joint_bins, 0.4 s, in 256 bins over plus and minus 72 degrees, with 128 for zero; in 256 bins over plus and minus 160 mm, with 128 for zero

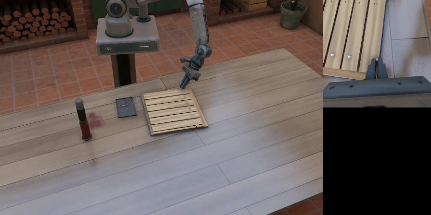R joints -86 70 -37 98 22 44 118, 358 327 37, 14 -48 -86, -96 -28 0, 5. Torso joints 605. Base. Camera 1711 56 1097, -74 8 -66, 12 99 0

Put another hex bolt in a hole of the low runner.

128 128 128 128 128 128 128 7 128 128 128 128
